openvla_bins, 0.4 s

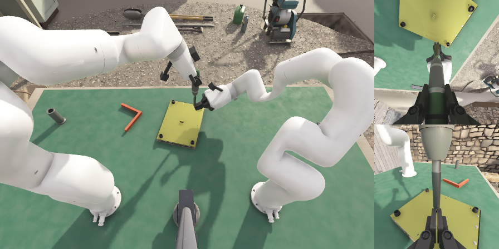R 58 -90 871, -91 41 4, -34 -79 52, 2. L 32 -183 713, 45 41 79, -20 -82 54, 30. Camera 795, 0 -55 -84

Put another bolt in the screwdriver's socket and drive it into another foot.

129 129 126 128 142 149 0 128 128 128 128 128 128 1
